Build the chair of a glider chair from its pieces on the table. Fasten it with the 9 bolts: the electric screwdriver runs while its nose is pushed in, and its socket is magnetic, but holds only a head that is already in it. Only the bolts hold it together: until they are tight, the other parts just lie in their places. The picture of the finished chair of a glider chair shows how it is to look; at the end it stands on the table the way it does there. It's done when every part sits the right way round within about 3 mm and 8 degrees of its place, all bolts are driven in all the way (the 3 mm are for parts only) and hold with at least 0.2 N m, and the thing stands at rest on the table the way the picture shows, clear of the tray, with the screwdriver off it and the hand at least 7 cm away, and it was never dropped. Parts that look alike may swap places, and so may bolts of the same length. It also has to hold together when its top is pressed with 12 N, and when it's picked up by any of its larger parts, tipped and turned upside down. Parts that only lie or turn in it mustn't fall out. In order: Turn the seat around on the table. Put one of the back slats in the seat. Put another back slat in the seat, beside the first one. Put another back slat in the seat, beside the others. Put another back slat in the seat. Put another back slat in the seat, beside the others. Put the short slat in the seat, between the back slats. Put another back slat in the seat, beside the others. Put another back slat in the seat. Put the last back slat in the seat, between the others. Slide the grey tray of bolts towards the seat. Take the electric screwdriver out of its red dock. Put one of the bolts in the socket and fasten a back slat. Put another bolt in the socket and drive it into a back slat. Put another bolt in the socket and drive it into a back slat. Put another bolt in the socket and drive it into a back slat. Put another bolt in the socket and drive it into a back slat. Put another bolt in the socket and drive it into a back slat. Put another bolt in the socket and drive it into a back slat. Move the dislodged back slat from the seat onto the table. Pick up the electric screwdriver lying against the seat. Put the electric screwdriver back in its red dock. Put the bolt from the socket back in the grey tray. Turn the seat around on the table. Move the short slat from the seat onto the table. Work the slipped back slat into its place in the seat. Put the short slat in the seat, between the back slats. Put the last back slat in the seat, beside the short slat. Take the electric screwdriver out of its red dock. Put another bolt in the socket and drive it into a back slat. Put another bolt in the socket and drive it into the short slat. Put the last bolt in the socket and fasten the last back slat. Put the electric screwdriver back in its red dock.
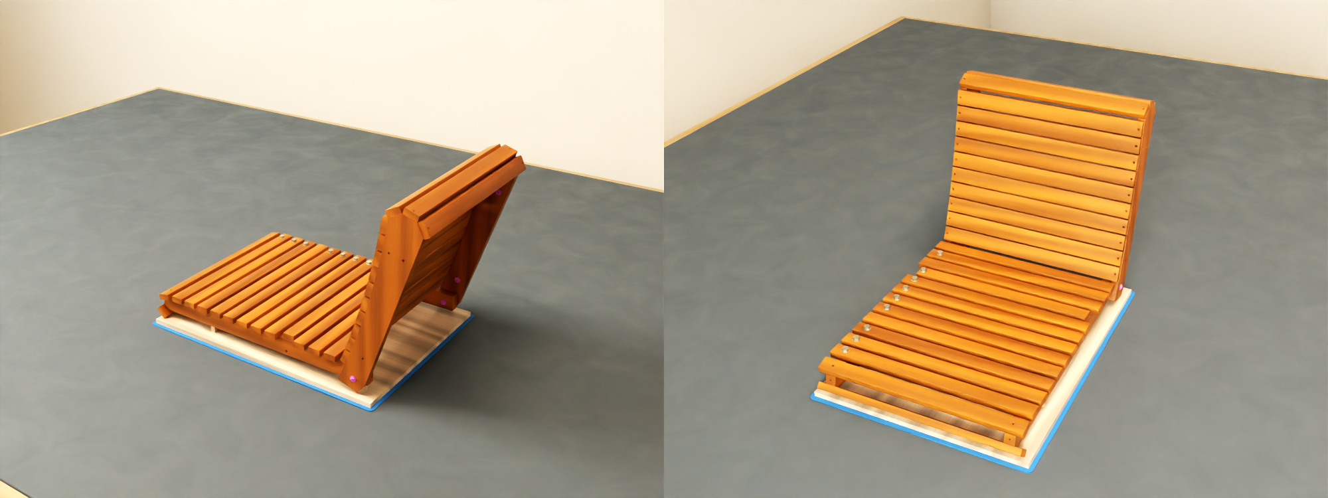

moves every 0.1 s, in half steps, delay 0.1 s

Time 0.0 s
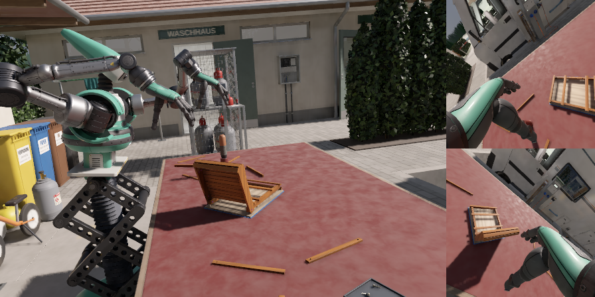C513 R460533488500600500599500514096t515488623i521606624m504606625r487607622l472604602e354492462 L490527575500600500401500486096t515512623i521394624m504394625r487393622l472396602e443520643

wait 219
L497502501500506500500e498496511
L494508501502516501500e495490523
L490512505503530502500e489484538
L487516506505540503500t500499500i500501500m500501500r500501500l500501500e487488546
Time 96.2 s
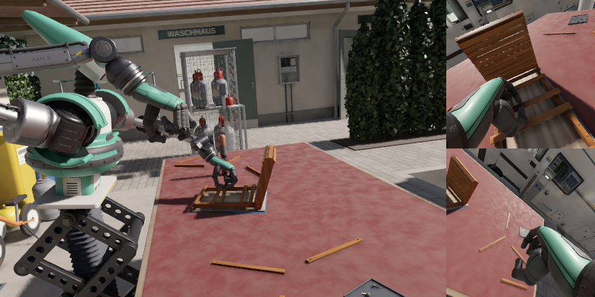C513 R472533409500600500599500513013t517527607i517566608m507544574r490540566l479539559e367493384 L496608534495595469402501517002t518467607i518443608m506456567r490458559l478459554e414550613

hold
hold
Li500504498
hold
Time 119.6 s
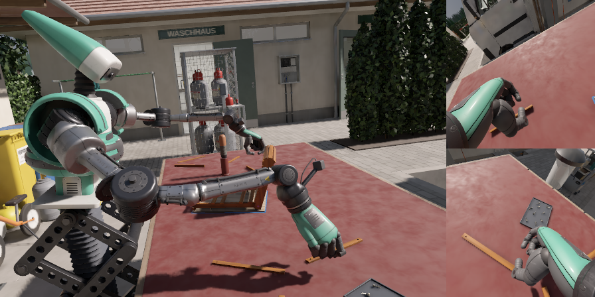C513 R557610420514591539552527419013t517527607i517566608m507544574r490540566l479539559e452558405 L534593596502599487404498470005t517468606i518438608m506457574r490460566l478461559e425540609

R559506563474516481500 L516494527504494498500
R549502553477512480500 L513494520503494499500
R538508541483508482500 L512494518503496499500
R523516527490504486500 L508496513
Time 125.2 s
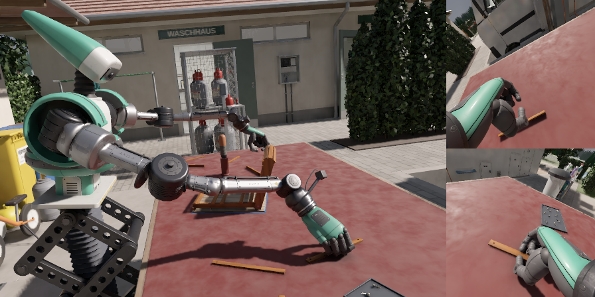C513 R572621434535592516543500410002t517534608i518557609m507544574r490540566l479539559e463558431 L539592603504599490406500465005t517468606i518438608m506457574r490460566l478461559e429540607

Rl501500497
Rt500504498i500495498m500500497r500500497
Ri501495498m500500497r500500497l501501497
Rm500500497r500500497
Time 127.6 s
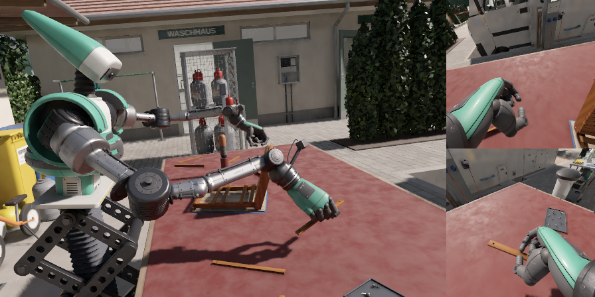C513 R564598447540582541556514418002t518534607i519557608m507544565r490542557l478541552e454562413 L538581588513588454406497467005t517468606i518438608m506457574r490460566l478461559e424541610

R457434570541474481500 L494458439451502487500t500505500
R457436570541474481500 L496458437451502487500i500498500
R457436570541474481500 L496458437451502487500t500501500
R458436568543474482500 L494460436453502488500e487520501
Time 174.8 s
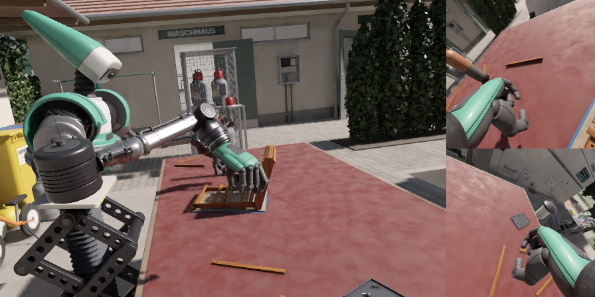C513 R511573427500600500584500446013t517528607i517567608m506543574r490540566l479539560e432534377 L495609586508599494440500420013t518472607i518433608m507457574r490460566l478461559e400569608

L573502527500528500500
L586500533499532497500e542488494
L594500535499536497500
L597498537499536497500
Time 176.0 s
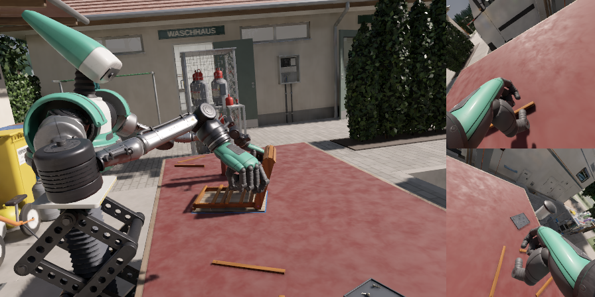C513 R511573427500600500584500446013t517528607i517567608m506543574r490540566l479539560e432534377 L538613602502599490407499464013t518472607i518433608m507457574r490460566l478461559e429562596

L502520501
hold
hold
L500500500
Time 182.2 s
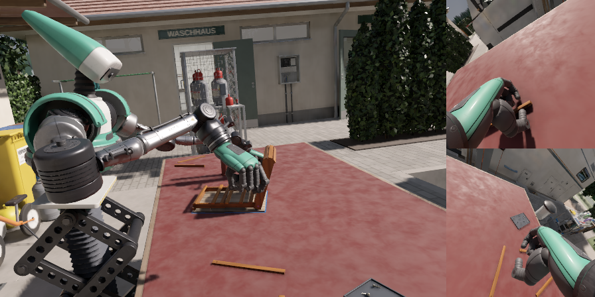C513 R511573427500600500584500446013t517528607i517567608m506543574r490540566l479539560e432534377 L539620602503599490406499465013t518472607i518433608m507457574r490460566l478461559e430563593

L499508502
L499508502
L500506500
hold
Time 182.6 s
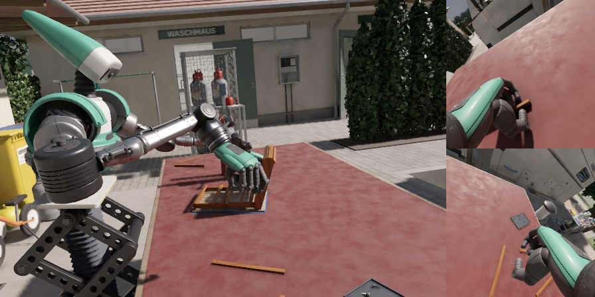C513 R511573427500600500584500446013t517528607i517567608m506543574r490540566l479539560e432534377 L539622602503599490406499465013t518472607i518433608m507457574r490460566l478461559e430563593

L500504500
hold
L500502500
L500500500i499500500
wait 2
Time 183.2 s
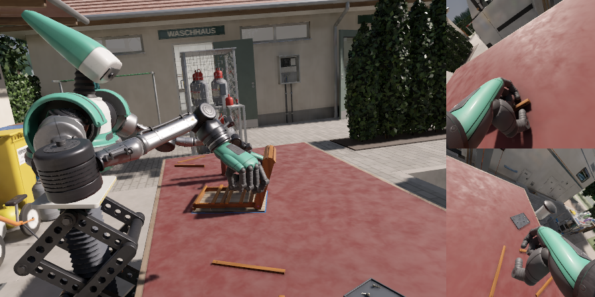C513 R511573427500600500584500446013t517528607i517567608m506543574r490540566l479539560e432534377 L539622602503599490406499465013t518473606i517433607m507457574r490460566l478461559e431563592

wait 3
Lt499500500
L498498499
L498496499t500496500i501504500
Lt501495500
Li501505500
Li500505500
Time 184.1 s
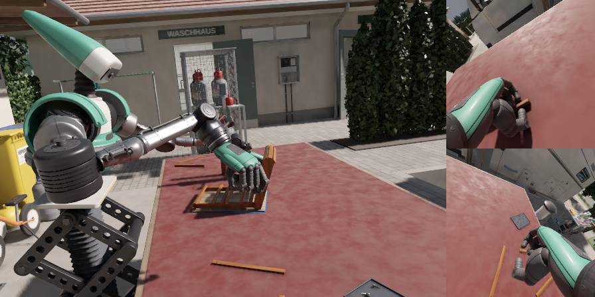C513 R511573427500600500584500446013t517528607i517567608m506543574r490540566l479539560e432534377 L539622602503599490406499465008t517470606i518436607m507457574r490460566l478461559e430564592

Lt500499500i500505500
Lt499499500i500505500
Lt500498500i501505500
Lt500497500i501505500
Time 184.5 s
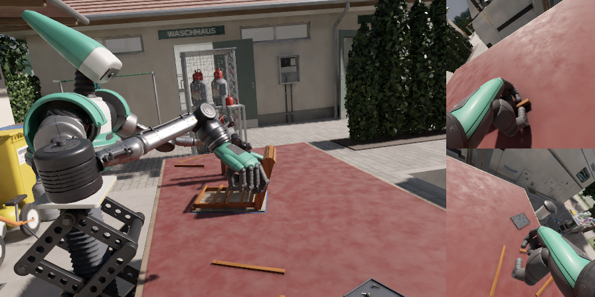C513 R511573427500600500584500446013t517528607i517567608m506543574r490540566l479539560e432534377 L539622602503599490406499465002t517467607i518443608m507457574r490460566l478461559e430564592

Lt500496500i500505500
Li500504500
L500500500t500500499i500501499
Lt501498498i501503498m500500498r500500498l500500499
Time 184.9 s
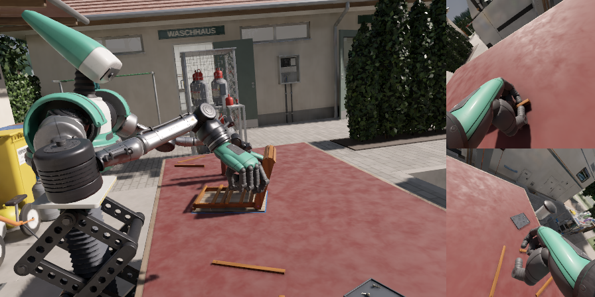C513 R511573427500600500584500446013t517528607i517567608m506543574r490540566l479539560e432534377 L539622602503599490406499465000t517464607i519446609m507457574r490460566l478461559e430563592

Lt501497497i501504497m500500497r500500497l501500497
Lm500500497
Lt500495498i501504498m500500497r500500497l501499497
Lm500500497r500500497l501499497
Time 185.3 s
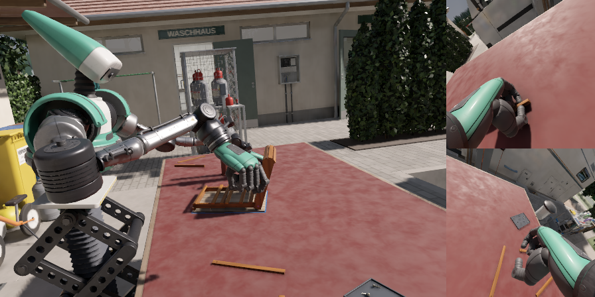C513 R511573427500600500584500446013t517528607i517567608m506543574r490540566l479539560e432534377 L539622602503599490406499465000t518465606i519447607m507456571r490460563l479461557e430563592

Lm500500497
Lm500500497r500500497l500500498
Li500505498m500500497l500500498
Lm500500497r500499497l500500498
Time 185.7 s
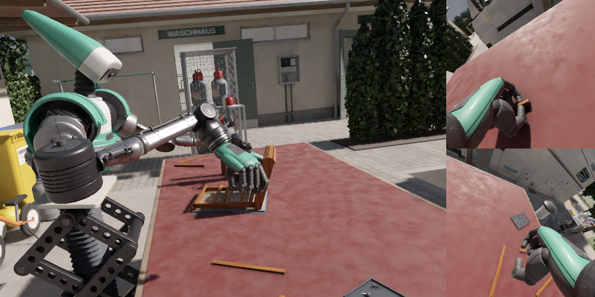C513 R511573427500600500584500446013t517528607i517567608m506543574r490540566l479539560e432534377 L539622602503599490406499465000t518464606i520447608m507456568r490460560l479460554e430563592

Lm500500497l500499498
Lt501496498m500500497r500499498
Lm500499498r500499499
Lr500499499l500499499
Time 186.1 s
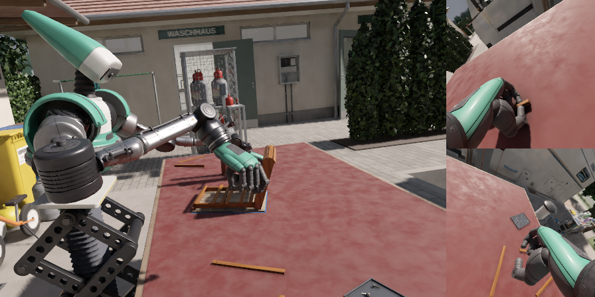C513 R511573427500600500584500446013t517528607i517567608m506543574r490540566l479539560e432534377 L539622602503599490406499465000t517464606i519447608m507456564r490459557l478459552e430563592

Lm500499499r500499499
Lr500499499
Lr499499499
L500498500r499499499
L500484500i501505497
L498468499499502497500
L497446493501504498500
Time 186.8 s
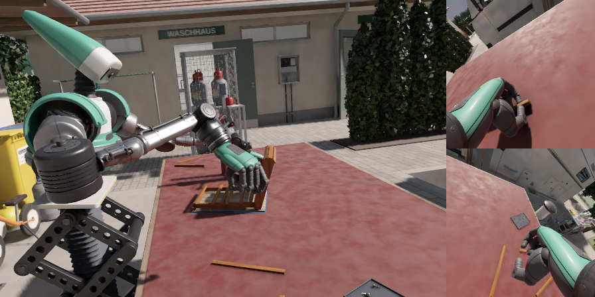C513 R511573427500600500584500446013t517528607i517567608m506543574r490540566l479539560e432534377 L539620602503599490406499465000t517464606i519447608m507455563r490457556l478458551e430563593

L494432487504510498500
L493416471509522497500
L485410457513532494500t501496499
L481410442520544494500
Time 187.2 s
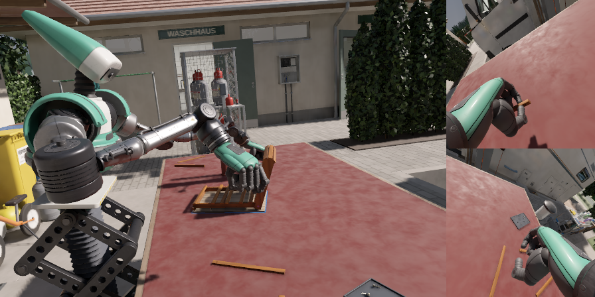C513 R511573427500600500584500446013t517528607i517567608m506543574r490540566l479539560e432534377 L538606598505600494403503475000t518464606i519447608m507455563r490457556l478458551e427562597

R500498500 L477416433525550495500
R501484503 L476424424529556493500
R500466507500498500500 L475432421530556494500
R502446518500494500500 L472438422533556493500
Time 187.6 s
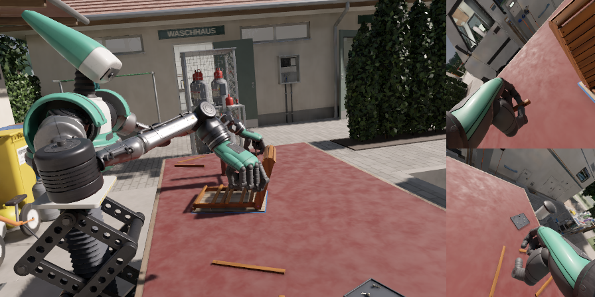C513 R511571427500600500584500446013t517528607i517567608m506543574r490540566l479539560e432534377 L533590586511599509401510510000t518465606i519448608m507455563r490457556l478458551e424559602

R505432529497488501500 L474438423536554492500t500496498
R508422543497484501500 L474442423538552494500e509476508
R510414554497480501500 L476444424539550495500
R512414565498476503500 L474450426541548496500
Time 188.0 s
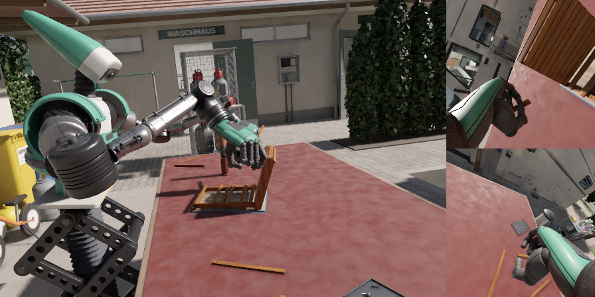C513 R512557434500600499589499454013t517528607i517567608m506543574r490540566l479539560e437533380 L528578571522593528412507547000t518465606i519448608m507455563r490457556l478458551e423556605

R513414571496474502500 L474450426544548495500
R513420578496472502500e564478556 L474454426545546496500
R514424581496470502500e558464554 L472456426547544495500
R515430584496470502500e552454556 L472458426548542496500
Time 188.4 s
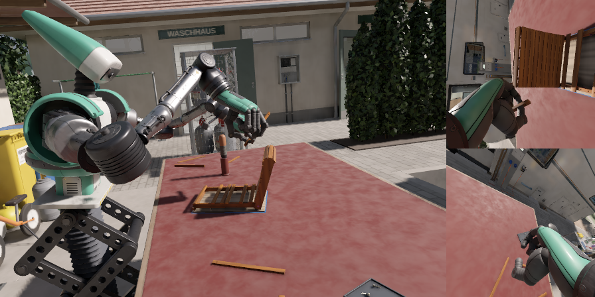C513 R515541448499600497596500471013t517528607i517567608m506543574r490540566l479539560e450531390 L524568557538581546432490573000t517464606i519448608m507455563r490457556l478458551e428551604

R515436586496468502500e545448556 L473462428550540497500
R516440592496466502500e538446558 L476464427552538498500
R515446594496464502500 L473470428552536498500
R515452598496464502500 L472472429553534499500
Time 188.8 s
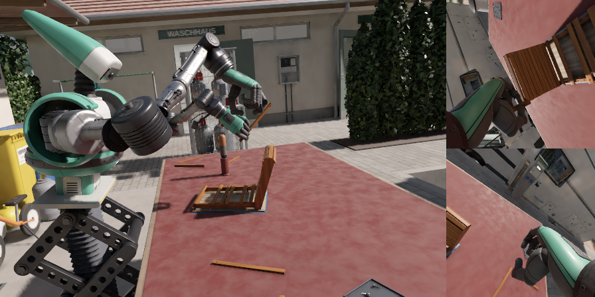C513 R518528465497600493600502493013t517528607i517567608m506543574r490540566l479539560e460521402 L519560543554560558453464581000t517464606i519448608m507455563r490457556l478458551e435546599

R515460601496462502500 L471476431553532499500
R519466606496462502500 L476478434552528501500
R520474609494462501500e524472580 L477484440549524501500
R519488610496460499500 L480488446545520501500e536472452
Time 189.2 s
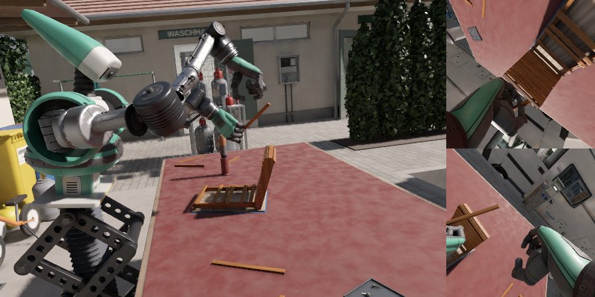C513 R522520486497599489598505519013t517528607i517567608m506543574r490540566l479539560e467514418 L515554530568537563469436571000t517464606i519448608m507455563r490457556l478458551e443541590

R520502609497460501500 L480494454540516500500
R518512600497462501500 L486490460536514500500
R514538588496468502500 L484508466529512503500
R514550566497474501500 L490508475523508501500
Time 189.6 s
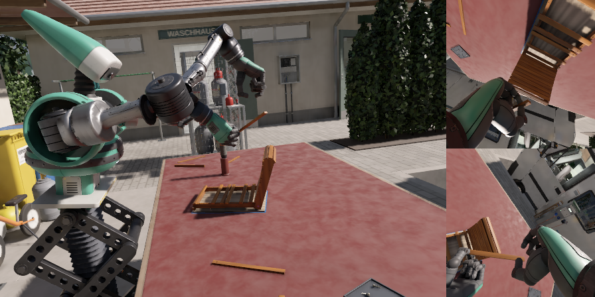C513 R525521507499599484589508544013t517528607i517567608m506543574r490540566l479539560e470510434 L511553521575520563476419553000t517464606i519448608m507455563r490457556l478458551e450536581

R513558546500482500500 L495512482516504501500
R509560527500488500500 L497510491509502501500
R503554514
R499542504e504536493
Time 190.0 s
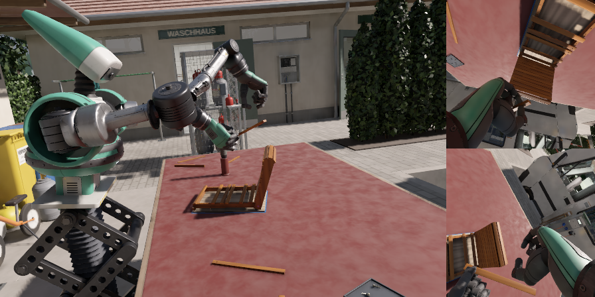C513 R528532515500599483583509554013t517528607i517567608m506543574r490540566l479539560e471515441 L510554518577514563478414546000t517464606i519448608m507455563r490457556l478458551e452535576

R499532497 L498500499
R499520497
hold
R498500499
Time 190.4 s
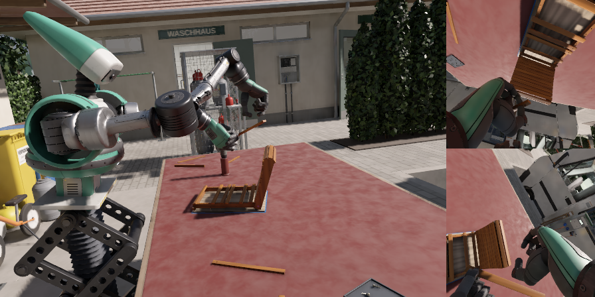C513 R528538515501599483583509555013t517528607i517567608m506543574r490540566l479539560e472520440 L510554517577514563478414546000t517464606i519448608m507455563r490457556l478458551e452536576

Lt501496499
hold
hold
Li501505496
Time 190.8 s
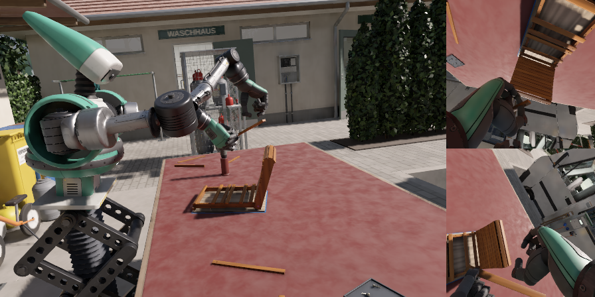C513 R528538515501599483583509554013t517528607i517567608m506543574r490540566l479539560e472520440 L510554517577514563478414546000t517464607i519448608m507455563r490457556l478458551e452535576

hold
hold
hold
hold
hold
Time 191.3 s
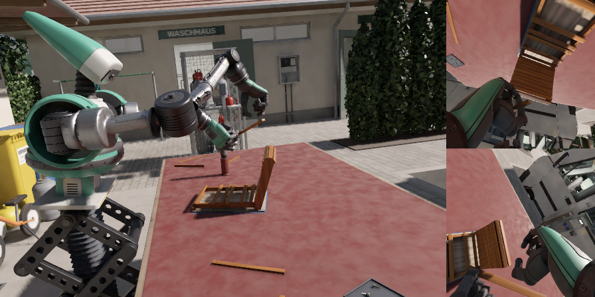C513 R528538515501599483583509554013t517528607i517567608m506543574r490540566l479539560e472520440 L510554517577514563478414546000t518464607i519448607m507455563r490457556l478458551e452535576

hold
hold
hold
hold
Li501504497
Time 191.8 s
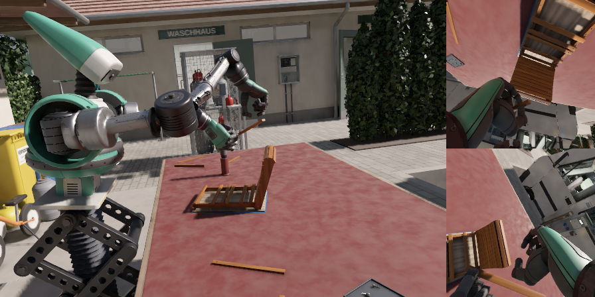C513 R528538515501599483583509554013t517528607i517567608m506543574r490540566l479539560e472520440 L510554517577514563478414546000t518464607i519448607m507455563r490457556l478458551e452535576

hold
hold
hold
hold
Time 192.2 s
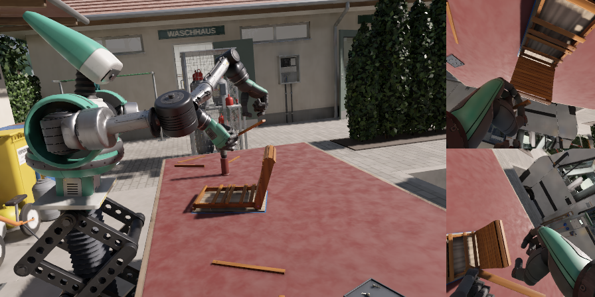C513 R528538515501599483583509554013t517528607i517567608m506543574r490540566l479539560e472520440 L510554517577514563478414546000t518464607i519448607m507455563r490457556l478458551e452535576

hold
hold
hold
Lt501496498
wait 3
R493498493502498501500
R487498484503498502500
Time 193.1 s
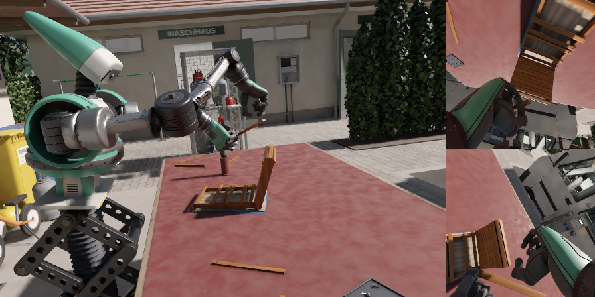C513 R528538515501599483583509554013t517528607i517567608m506543574r490540566l479539560e472520440 L510554517577514563478414546000t518464606i519448607m507455563r490457556l478458551e452535576

R477500473505498503500
R471504467507498504500
R469508463506498506500
R470514466504498505500
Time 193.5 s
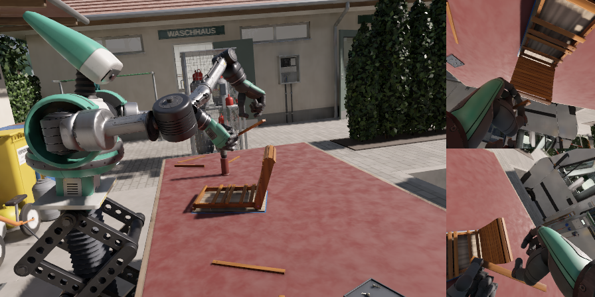C513 R524538511499599487582508556013t517528607i517567608m506543574r490540566l479539560e471522433 L510554517577514563478414546000t518464606i519448607m507455563r490457556l478458551e452535576

R474532471504498505500
R482546476505498503500
R491540485502498504500
R497522493
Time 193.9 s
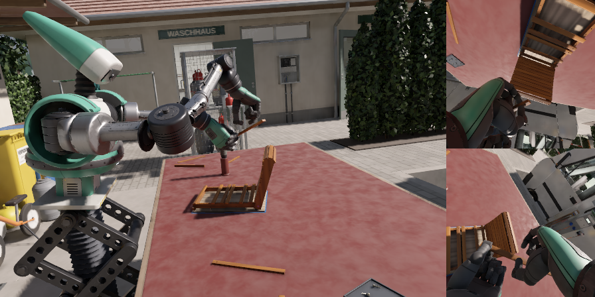C513 R518544505497599490581508557013t517528607i517567608m506543574r490540566l479539560e470528424 L510554517577514563478414546000t518464606i519448607m507455563r490457556l478458551e452535576

R498510499
R499508502500500500500
hold
hold
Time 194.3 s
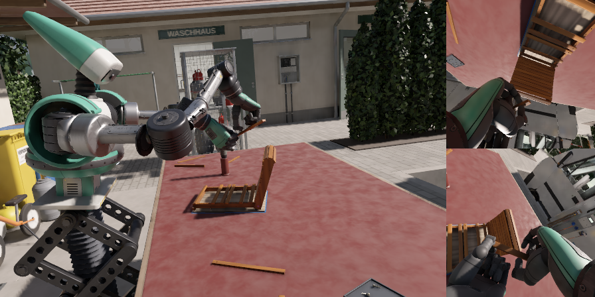C513 R518547504496599490581509558013t517528607i517567608m506543574r490540566l479539560e469530423 L510554517577514563478414546000t518464606i519448607m507455563r490457556l478458551e452535576

Rt500502500i500498500
Rt500505500i500495500
hold
Ri500495500 Li501504498
